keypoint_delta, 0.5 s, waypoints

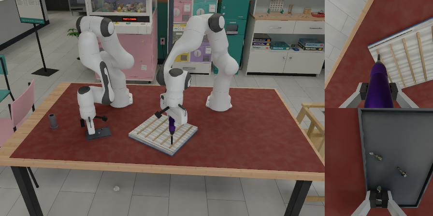R -439 958 1331, 0 100 0, 34 0 -94, 9. L 55 784 1172, -4 100 -2, -53 0 85, 35. Camera 973, 0 51 86, 100 0 0

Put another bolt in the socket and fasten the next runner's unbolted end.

R500500500502499496499499504 L500501500505501492495501508
